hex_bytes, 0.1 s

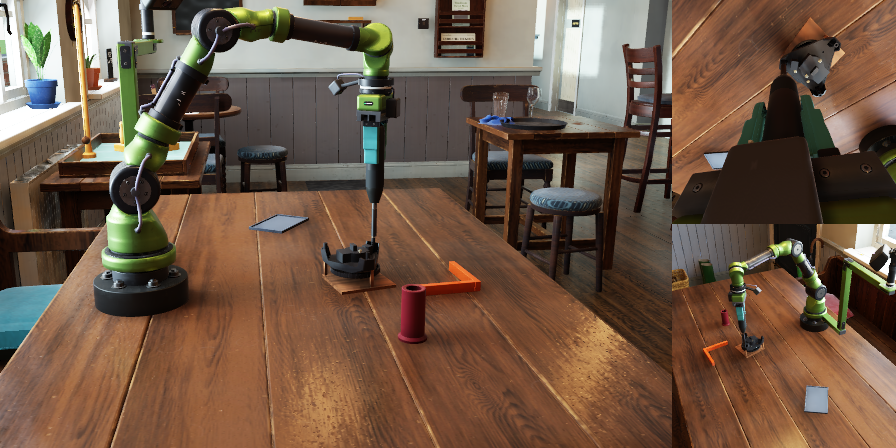R 78 243 1436, 0 100 0, -34 0 -94, 36. Camera 489, 0 26 97, 100 0 0

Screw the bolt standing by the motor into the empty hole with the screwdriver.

800800800800800800FF4
